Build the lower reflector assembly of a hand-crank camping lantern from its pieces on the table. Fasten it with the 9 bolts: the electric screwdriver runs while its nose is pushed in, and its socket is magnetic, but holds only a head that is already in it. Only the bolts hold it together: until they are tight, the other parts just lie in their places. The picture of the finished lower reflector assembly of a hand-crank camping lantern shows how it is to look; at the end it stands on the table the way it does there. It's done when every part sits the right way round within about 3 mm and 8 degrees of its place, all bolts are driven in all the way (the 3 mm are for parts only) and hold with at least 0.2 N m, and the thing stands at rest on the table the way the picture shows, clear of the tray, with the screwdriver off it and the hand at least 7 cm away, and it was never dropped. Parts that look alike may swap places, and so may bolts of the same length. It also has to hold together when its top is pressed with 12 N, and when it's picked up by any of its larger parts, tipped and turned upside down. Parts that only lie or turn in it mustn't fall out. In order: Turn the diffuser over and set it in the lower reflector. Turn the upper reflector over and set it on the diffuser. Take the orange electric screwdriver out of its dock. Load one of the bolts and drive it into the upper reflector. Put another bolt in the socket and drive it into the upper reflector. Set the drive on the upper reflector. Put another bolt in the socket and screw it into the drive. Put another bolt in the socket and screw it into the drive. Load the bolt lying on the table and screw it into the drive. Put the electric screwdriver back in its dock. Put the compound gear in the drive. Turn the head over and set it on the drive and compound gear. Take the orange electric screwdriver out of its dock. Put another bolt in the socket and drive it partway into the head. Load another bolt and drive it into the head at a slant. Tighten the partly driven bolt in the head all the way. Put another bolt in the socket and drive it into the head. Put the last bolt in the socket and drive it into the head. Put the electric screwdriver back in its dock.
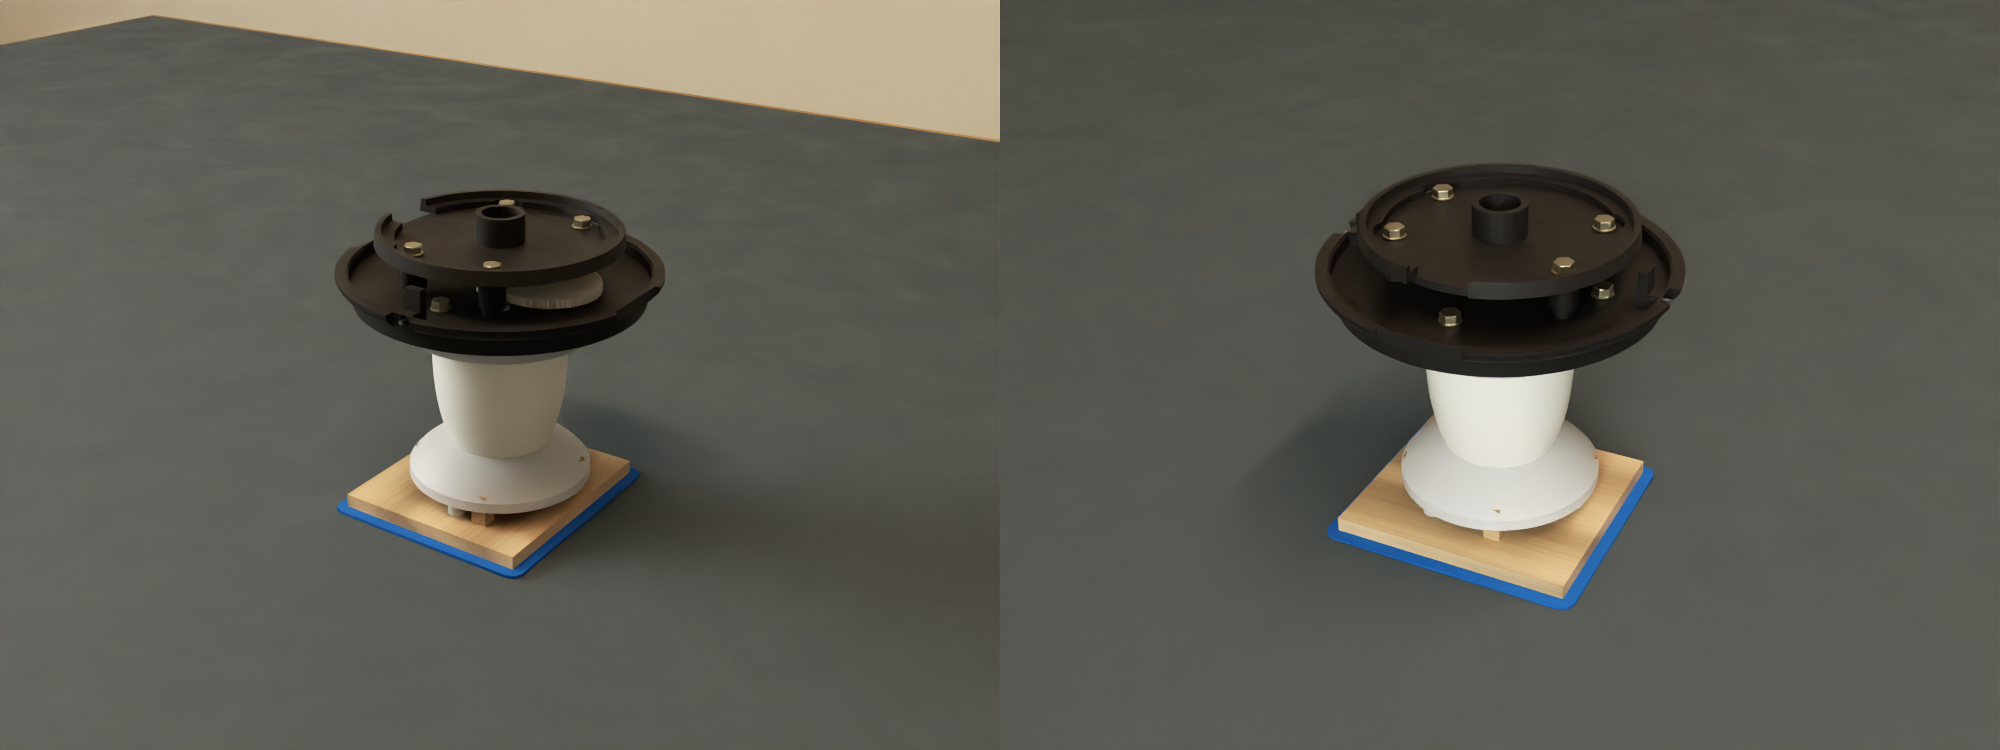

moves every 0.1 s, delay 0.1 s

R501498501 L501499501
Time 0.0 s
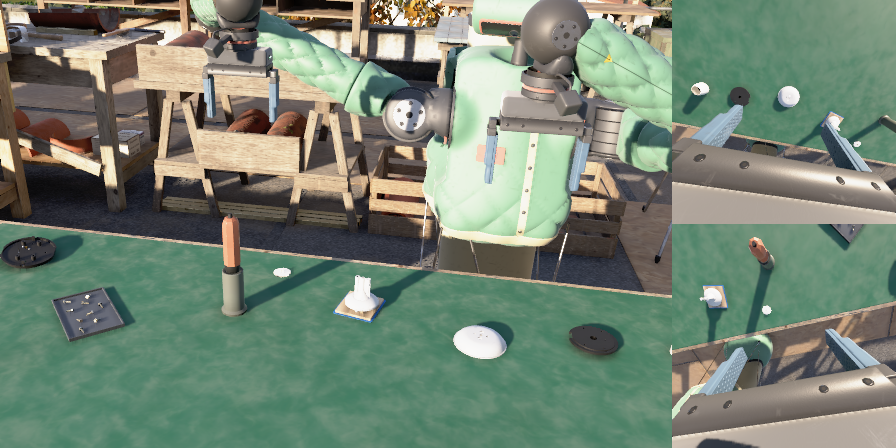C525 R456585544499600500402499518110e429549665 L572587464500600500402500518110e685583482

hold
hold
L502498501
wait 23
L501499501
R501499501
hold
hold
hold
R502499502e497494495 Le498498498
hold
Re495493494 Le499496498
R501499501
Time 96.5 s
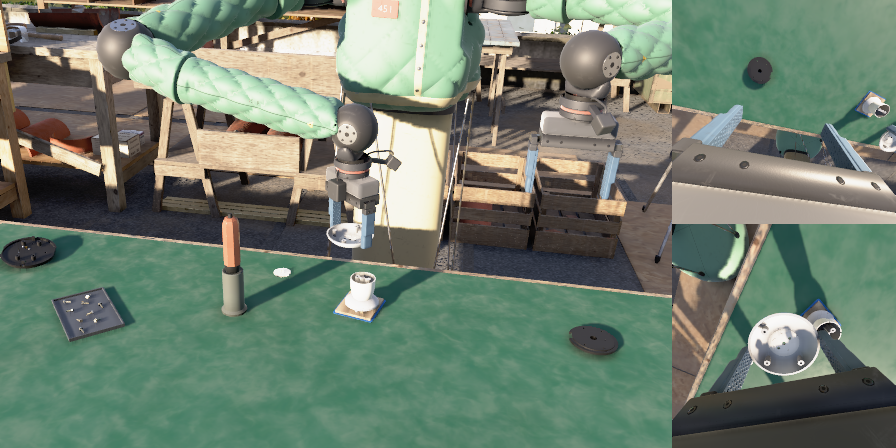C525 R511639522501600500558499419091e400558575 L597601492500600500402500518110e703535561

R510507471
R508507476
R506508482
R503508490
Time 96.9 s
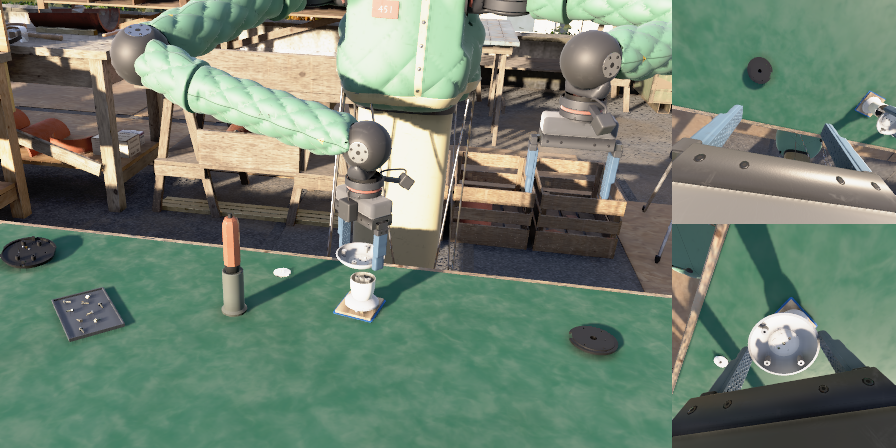C525 R515643510500600500559500419091e407560570 L597601492500600500402500518110e703534561

R501507496499500500500
R500504500
R499502501
R499500501
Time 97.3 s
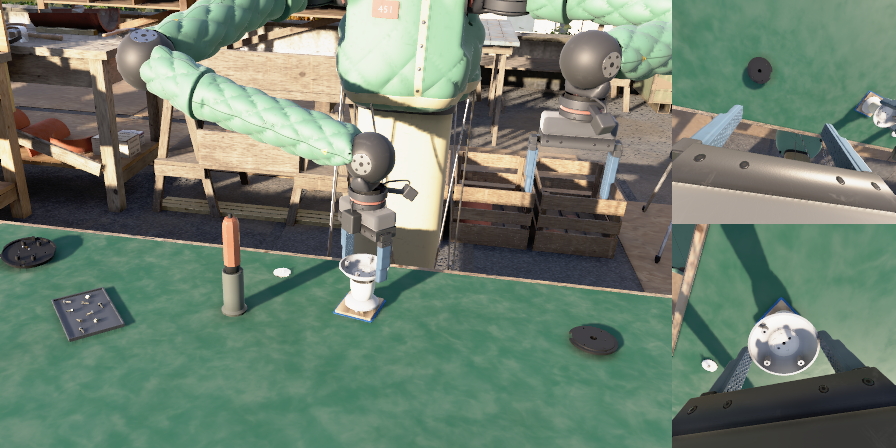C525 R516646508500600499559499419091e408562569 L597601492500600500402500518110e703534561

hold
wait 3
R499499501
R499500501
R499502502
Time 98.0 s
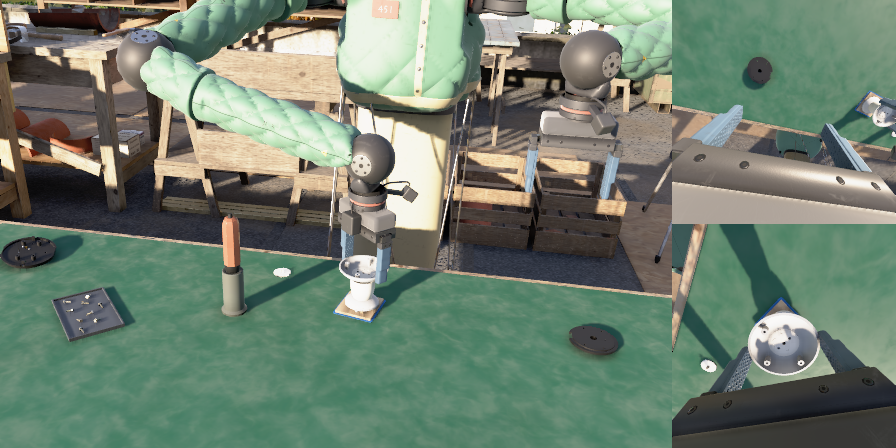C525 R516646508500600499559499419091e408562569 L597601492500600500402500518110e704534561

R499502502
R500503501
R500503500
R499502501
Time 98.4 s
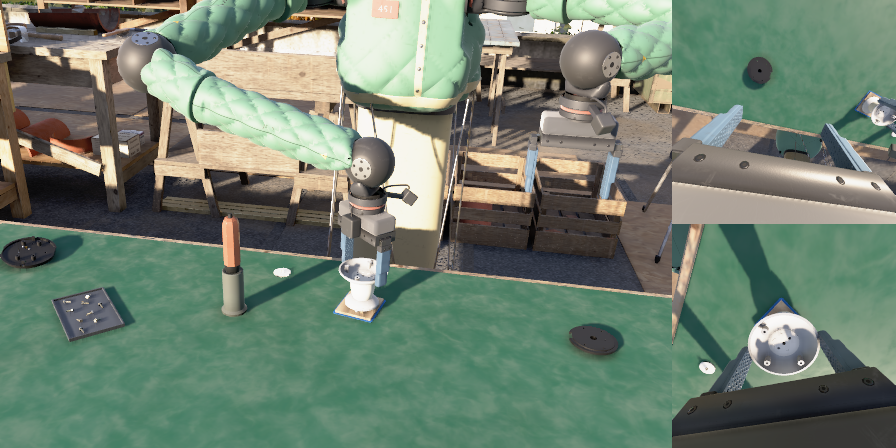C525 R516648508500600499559499419091e409563569 L597601492500600500402500518110e703534561

R499498501
hold
hold
hold
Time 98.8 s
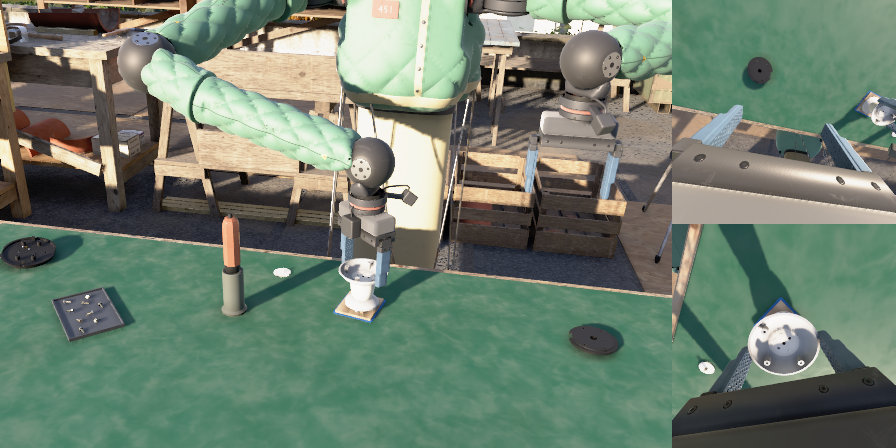C525 R516648508500600499559499419091e408563569 L597601492500600500402500518110e703534561

hold
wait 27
R499499502500500500515
hold
hold
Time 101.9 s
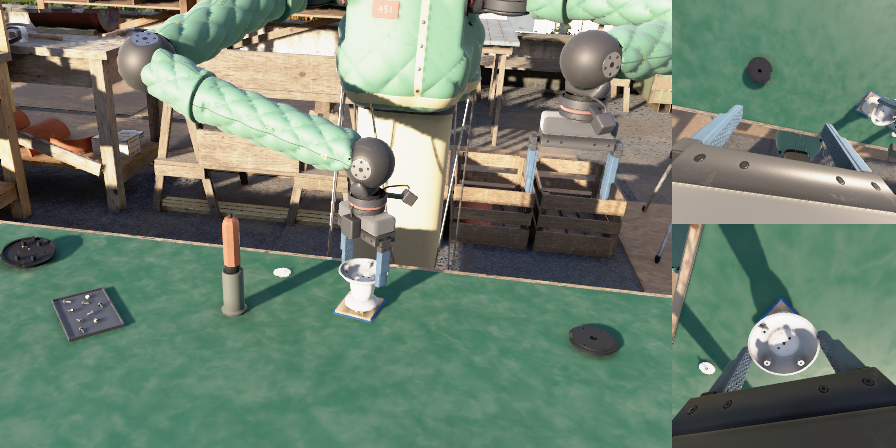C525 R516648508500600499559499419106e408563569 L597601492500600500402500518110e703534561

hold
L499498501500500500460
R500496501 L496498502500501500500
R499492501 L491499502500503500500
R498485502499501500500 L480500502500506500500
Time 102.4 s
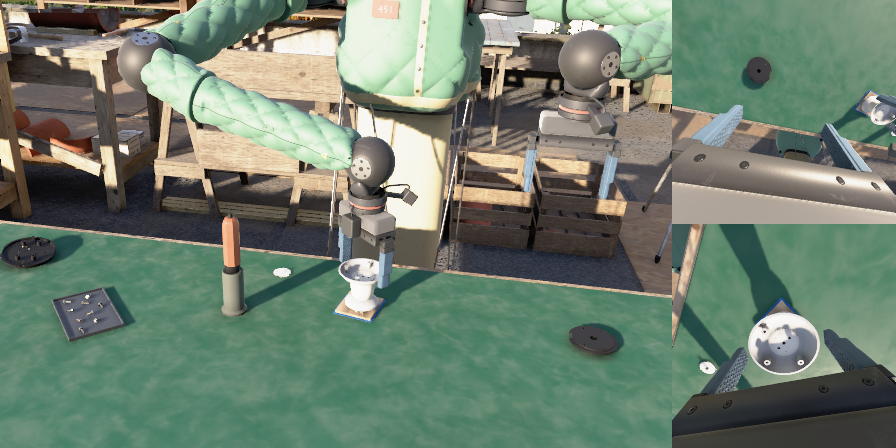C525 R516647508500600499559499419106e408563569 L595601492500600500402500520110e703535560

R495478502499502500500 L468500502500510500500
R490472503500505499500 L459501503500513500500
R484467505500508499500 L452501504499516500500e465504468
R477466508500512500500e482485509 L448501504499517500500
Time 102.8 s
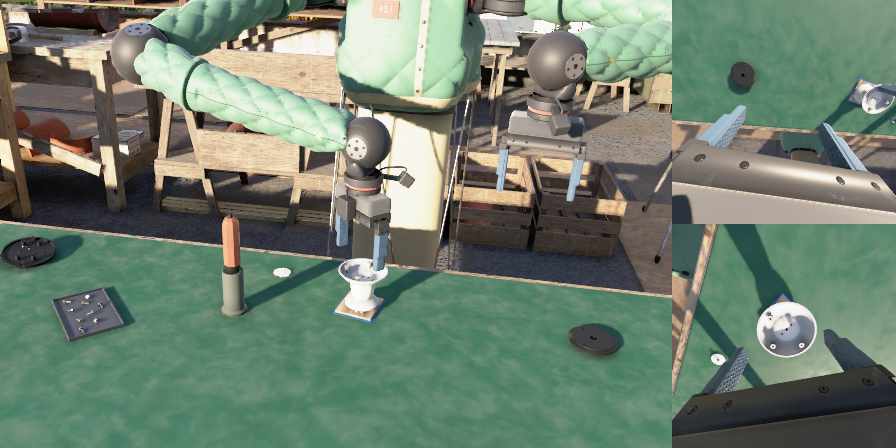C525 R512635509501600498552498415106e403558572 L578602493500600500408500539080e692536550

R470468510500515500500 L448500504500517500500
R467469510500517500500 L448500504500517500500
R466472510501517500500 L449501504500517500500
R467473510501517500500 L450501504500516500500e456504473
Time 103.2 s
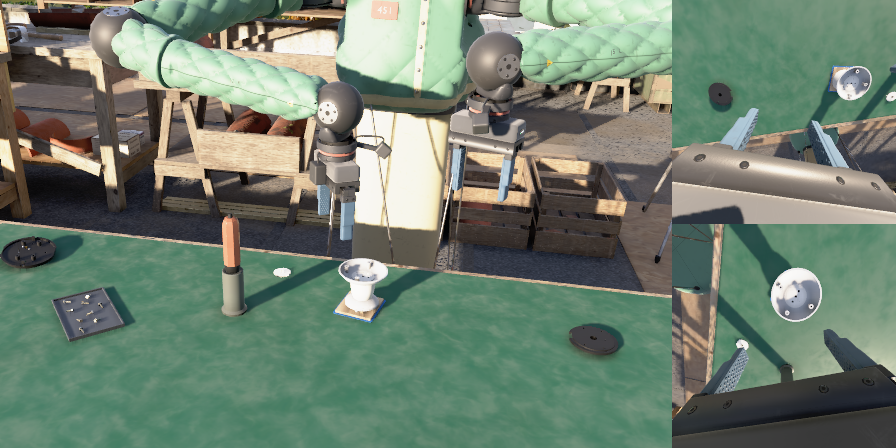C525 R498623513500600498530498405106e391551580 L556603495500600500421500561070e675538538

R467474511500518500500 L448501505500517500500
R467477511500517500500 L449501506500517501500
R467479511500517500500 L448503508500517501500e452506478
R468478511500517500500 L450501506499516500500
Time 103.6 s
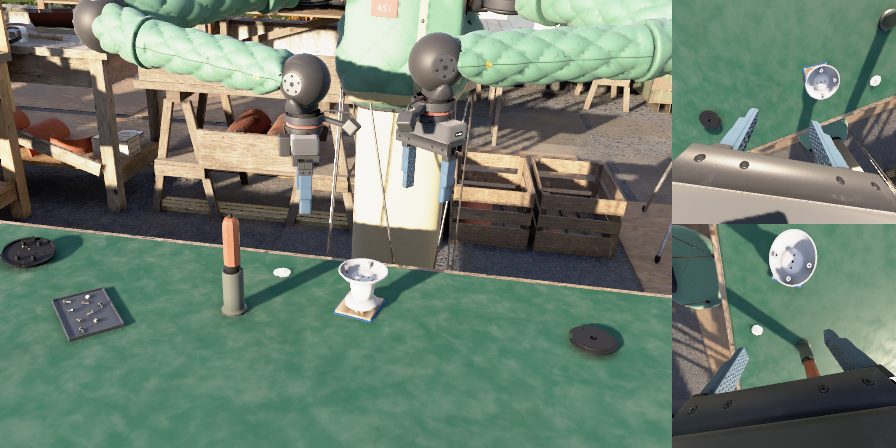C525 R483613518500600498504498400106e381546591 L533604497500600500439500579070e656538528

R467479511500518500500 L449500504499517500500
R467483512501518500500 L450502503500517500500
R467484512500517500500 L449501503500517501500e448504485
R467486512500517500500 L451501504499516501500
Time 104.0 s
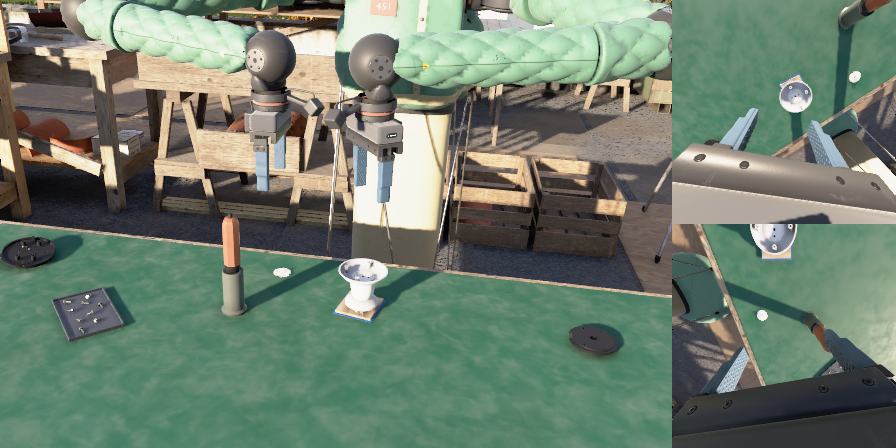C525 R468605523500600498477498403106e371542604 L510606499500600500461500592070e635539521

R468486511501517500500e485493523 L453500504499516501500
R468485510500518500500 L452502505500517500500
R469486511500517500500 L452503506500517500500
R468488512500517500500 L451504507500517501500
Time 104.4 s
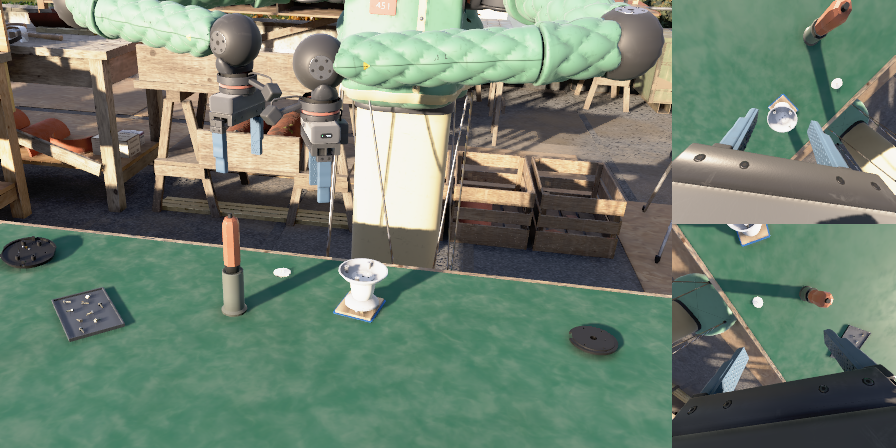C525 R453600528500600498452498412106e363539617 L488607502500600500486500599070e614540518

R469488511500517501500 L451501505499516501500e447504497
R469488510501517501500e489496522 L453503505499516501500
R469489510501517500500 L458506504500515500500
R469488510500518500500 L467507502500511500500
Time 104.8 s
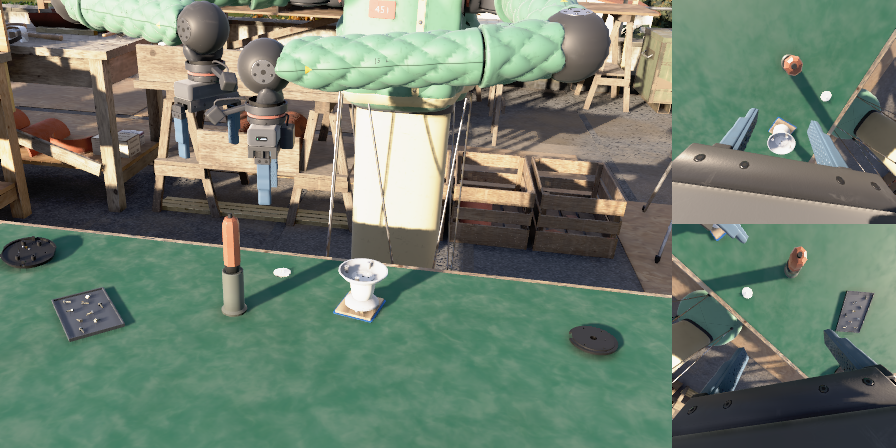C525 R438595532499600499431499428106e358536629 L467609504500600500510500599070e594540518

R469493511500518500500 L478513503500508501500
R469492510500517500500 L489510501499504501500
R469494510500517501500 L497508500
R469495510500517501500 L501505500
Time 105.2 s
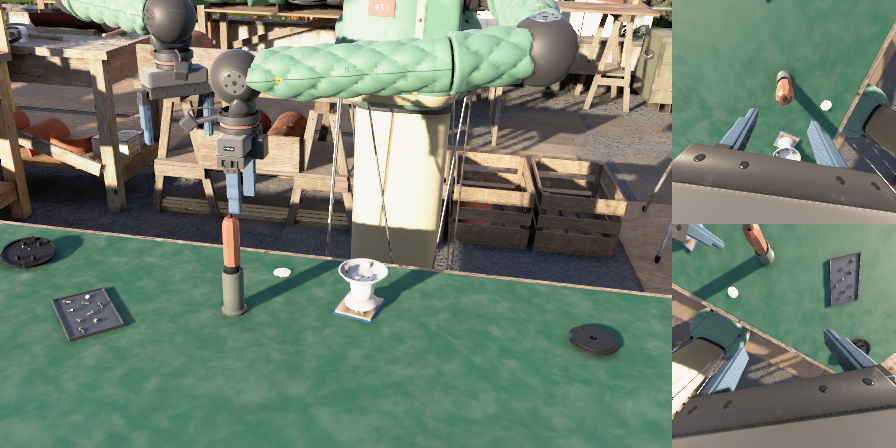C525 R424593537499600499414499449106e354535642 L460614504500600500518500598070e587543519

R469497510500517500500
R469499510500517500500 L501499501
R468501511500517500500e496497520 L500498501500501500500
R468502511500517500500 L501498501
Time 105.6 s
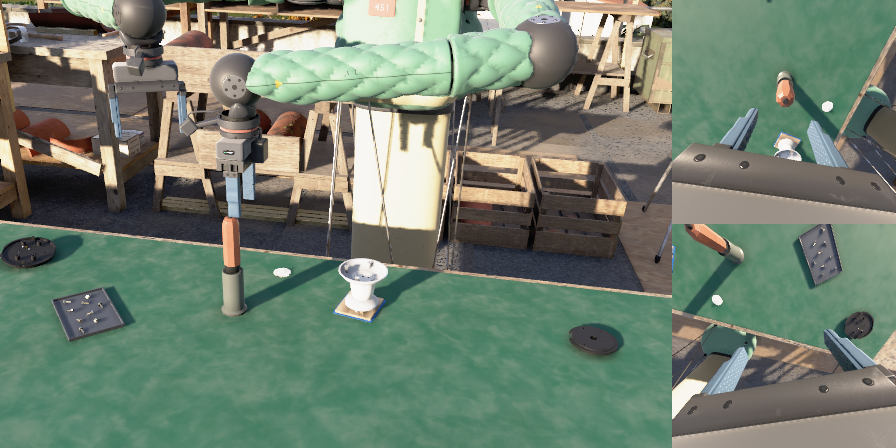C525 R410593542499600500404499473106e351534654 L460615504500600500518500598070e586544519

R468502511500517500500
R469505511500518500500
R469506511500518501500
R471508510500516501500
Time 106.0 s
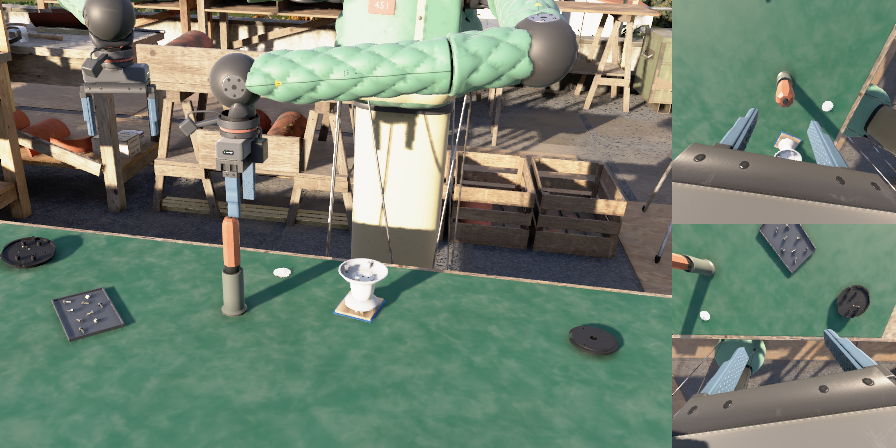C525 R395596547499600500400499500106e350533664 L460615504500600500519500598070e587543519

R475507509500514500500
R481505507500510500500
R487503504500507500500
R493501502500504501500
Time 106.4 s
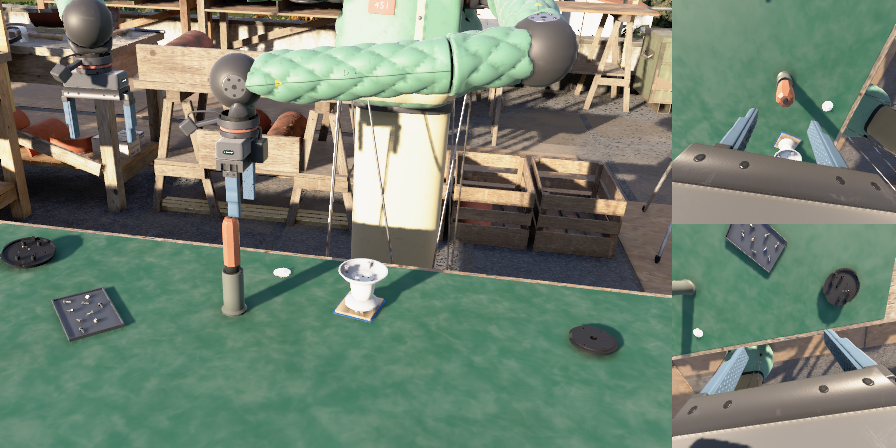C525 R386599550499600501401499517106e349533670 L460615504500600500519500598070e587543519

hold
hold
hold
hold
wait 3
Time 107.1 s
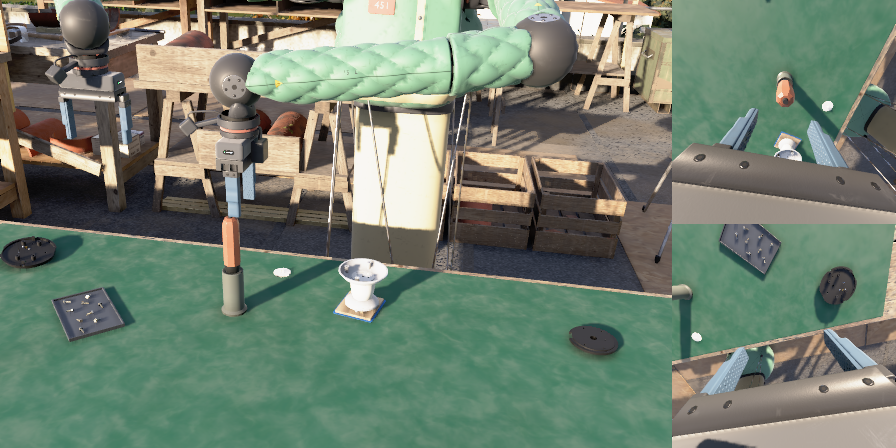C525 R385599550499600501402498518106e349533670 L460615504500600500519500598070e587543519

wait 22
L500499501
L496501502
L492504502500499500500
L489509502500497500500
L489516502500495501500
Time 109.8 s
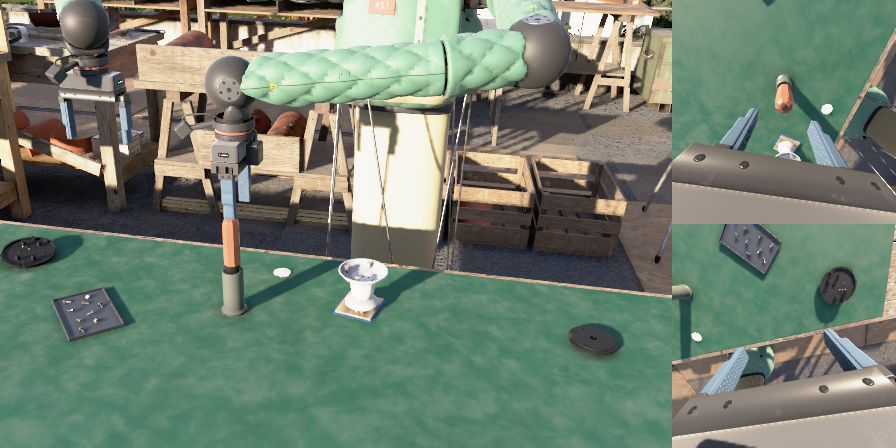C525 R385599550498600501402498518106e349533670 L457618504500600500517500599070e583545520

L493524501500492501500
R502498501 L497529501500491500500
L499530501499491500500e487519506
L500526501499492500500
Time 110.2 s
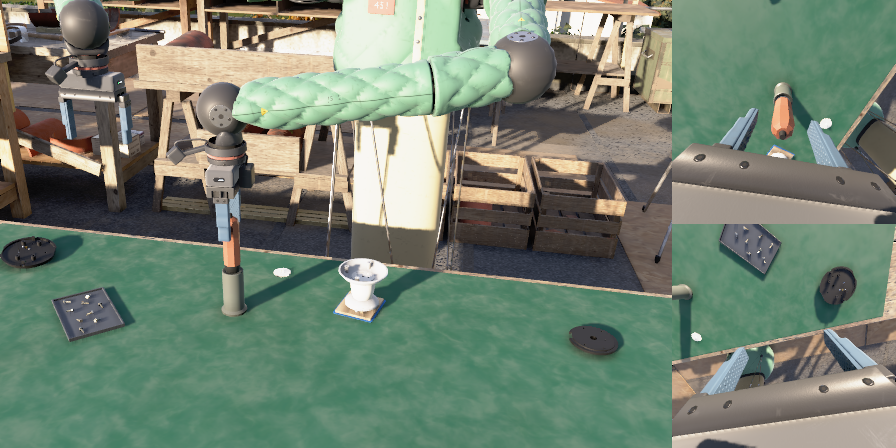C525 R385599550498600501402498518106e350533670 L454630504500600500504500600070e580552522

L502521501500494500500
L502515501500496501500
L501508500
L501503500
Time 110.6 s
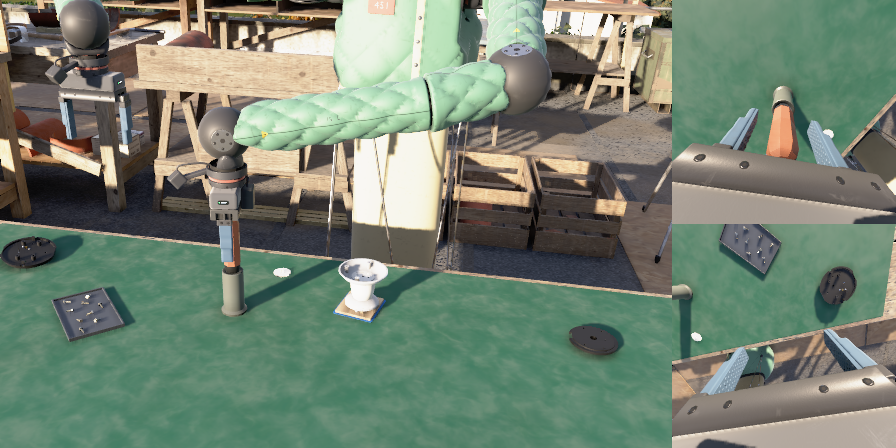C525 R385599550498600501402498518106e349533670 L454638504499600500497500600070e579557523

hold
hold
L501498501500500500460
L501498501500500500460
L501498501500500500460
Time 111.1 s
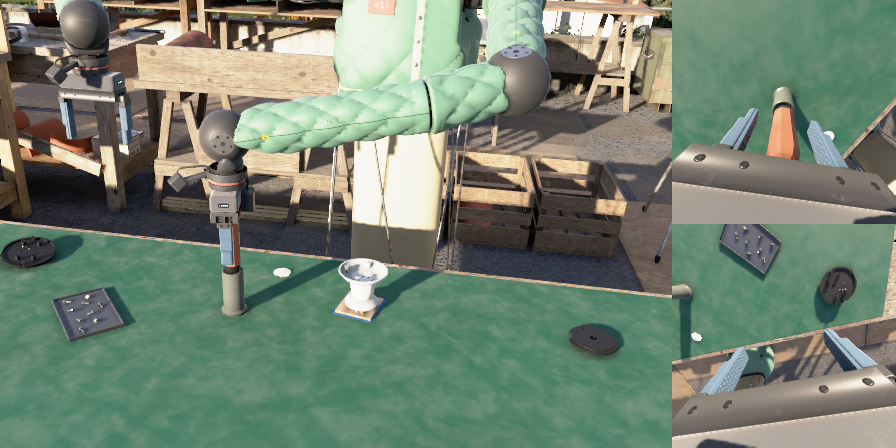C525 R385599550499600501402498518106e349533670 L454638504499600500497500600062e579557523

L501498501500500500460
L501499501500500500470
hold
hold
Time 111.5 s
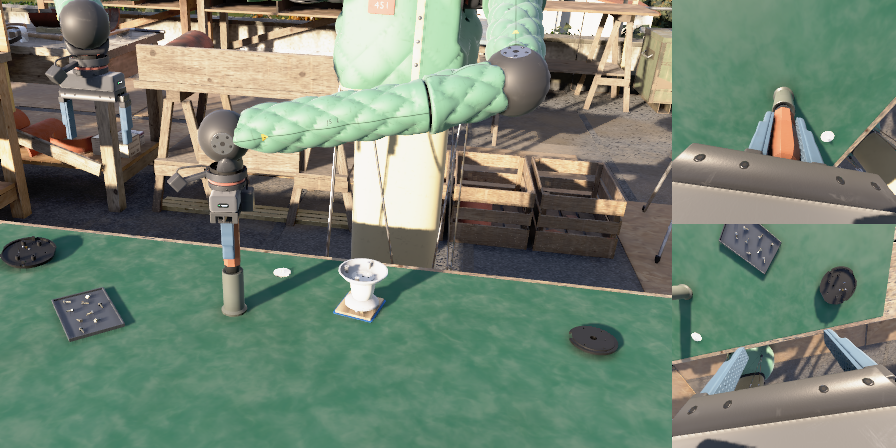C525 R385599550499600501402498518106e349533670 L454638504500600500497500600029e579557523

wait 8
R501500499500501500504 L501497501
R502503496500503500500 L501492502
R503509490500506500500 L501484502
R504516481499509500500 L501475501e493488499
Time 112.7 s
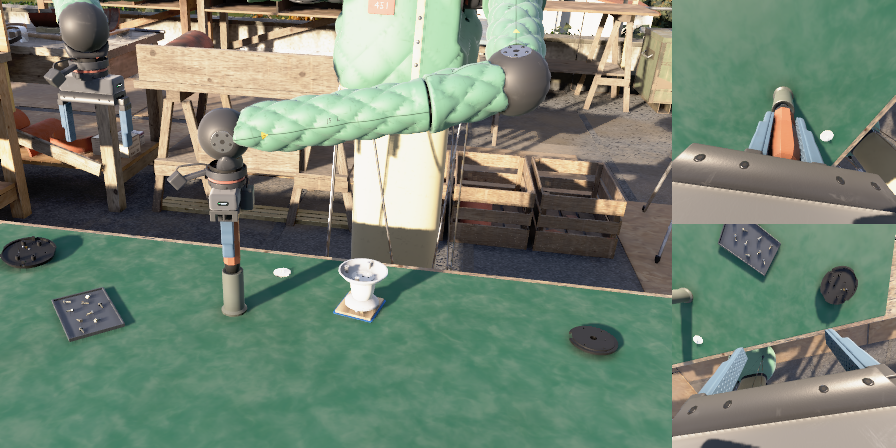C525 R386601547499600501403499523110e350534667 L454636504500600500498500600029e579556522

R505523474499512500500 L501467500
R506528469500515500500 L501461500
R507531466500517500500 L504461500500499500500
R507532464500517500500 L508464498500496500500
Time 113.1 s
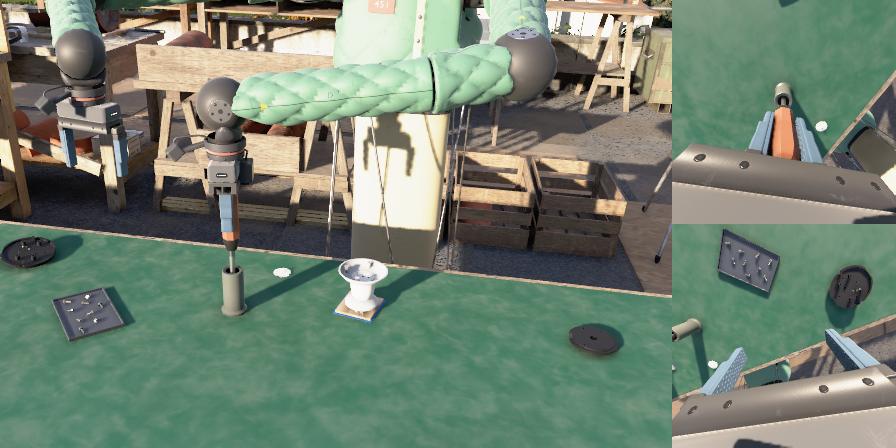C525 R388614534499600501410499543110e352539653 L454621504499600500497500600029e581548521

R507531465499517500500 L515471497500493500500e506488497
R507532465499517501500 L521478497500490500500
R507532465499517501500e516519456 L527484495500486500500
R507531464499517500500 L531489495500484500500
